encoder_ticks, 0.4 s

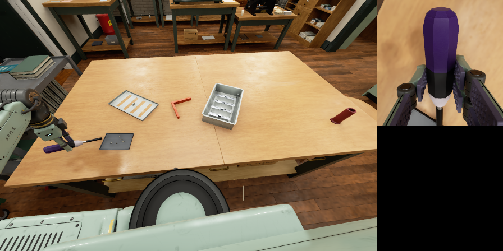R joints -95 97 91 86 -87 -93 71, 560 489 835, -8 15 -99, 88 47 0, 30. Torso joints 618. Base. Head -8 54. Camera 229 -10 1338, 58 -8 -81, -14 -99 0
967,3147,3083,3024,1054,994,2861,30,618,0,0,2048,1958,2662

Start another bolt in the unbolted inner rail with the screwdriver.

975,3144,3083,3027,1057,995,2867,0,618,0,0,2048,1958,2662
